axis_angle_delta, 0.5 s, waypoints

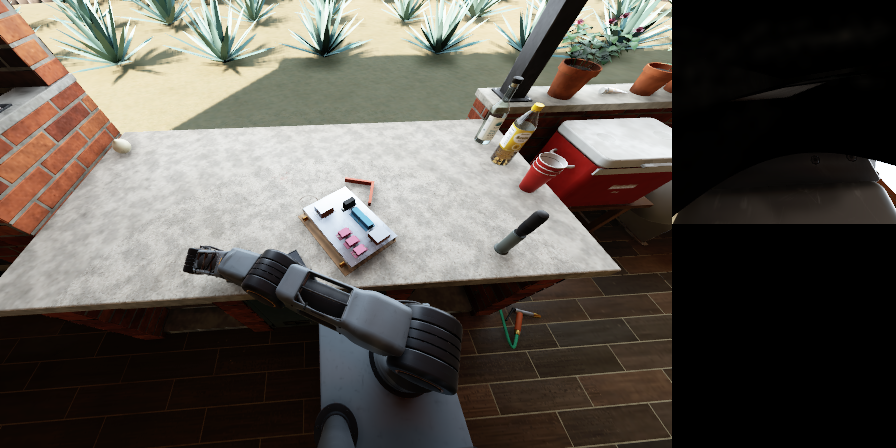R 344 380 25, 2 -89 -46, 100 2 -1, 10. Base. Head -4 54. Camera 13 162 716, 59 -4 -81, -7 -100 0

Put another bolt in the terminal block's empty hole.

position: 0.0 0.0 0.0; rotation: 0.08 0.01 1.00 0.9; gripper: 0.2
base: 0.0 0.0 0.0
head: -0.1 0.0
